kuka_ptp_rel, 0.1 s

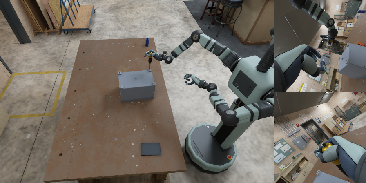R joints 126 54 -12 84 -36 59 42, 577 -606 378, 100 0 8, 0 -100 6, 0, tips 13 34 101, 18 36 103, 5 30 100, -10 38 102. L joints 79 -3 68 108 -38 54 -143, 392 -255 334, 67 -47 -57, -8 72 -69, 6, tips 14 -26 91, 15 -53 92, 5 -37 62, -9 -34 55. Torso joints 815. Base. Camera 1037 507 1251, -22 -63 -75, -95 33 0

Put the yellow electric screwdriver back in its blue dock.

L: GRIP(5.9)
